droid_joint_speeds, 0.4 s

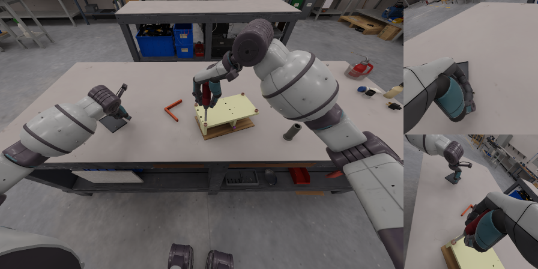R joints 87 29 -50 115 67 -84 7, 637 51 240, -1 0 -100, 43 90 -1, 22, tips 20 35 153, 34 77 155, 9 77 154. L joints 44 60 -21 109 30 -90 109, 677 508 31, 23 -20 -95, -23 -96 14, 0, tips 24 -50 132, 28 -66 135, 9 -55 82. Torso joints 418. Base. Head 8 54. Camera 216 10 600, 58 8 -81, 14 -99 0

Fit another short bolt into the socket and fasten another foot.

[0.00, 0.00, 0.00, 0.00, 0.00, 0.00, 0.00, 0.95, 0.000, 0.000, 0.000, 0.000, 0.000, 0.000, 0.000, 0.000, 0.000, -0.14, 0.07, 0.13, 0.01, 0.22, 0.49, -0.27, 1.00, 0.000, 0.000, 0.000, 0.000, 0.000, 0.000, 0.000, 0.000, 0.000, 0.000, 0.000, 0.000, 0.000, 0.00, 0.00]
